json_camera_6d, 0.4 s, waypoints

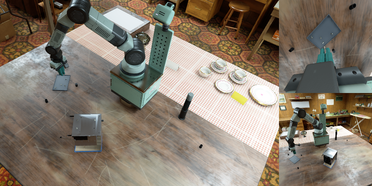R -504 -130 1488, -6 60 80, 51 -67 54, 6. Camera 1198, 10 -66 -75
{"arm": {"position": [-0.504, -0.130, 1.488], "rotation": [-0.856, -0.443, 0.267, 0.514, -0.671, 0.535], "gripper": 0.006}}

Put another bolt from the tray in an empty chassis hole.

{"arm": {"position": [-0.480, -0.121, 1.401], "rotation": [-0.989, -0.131, -0.061, 0.095, -0.908, 0.408], "gripper": 0.000}}
